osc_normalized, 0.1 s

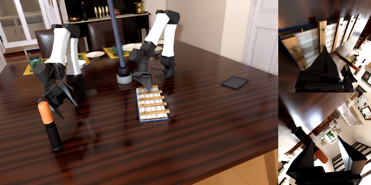R 397 -365 100, 93 24 -28, -8 88 47, 75. L 269 62 39, 58 -33 -74, 64 -37 67, 0. Camera 1188 -324 542, -84 29 -46, 36 93 -7

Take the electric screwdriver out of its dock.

[-0.005, -0.088, 0.045, -0.130, -0.110, -0.045, -0.99, 0.000, 0.000, 0.000, 0.000, 0.000, 0.000, 0.99]
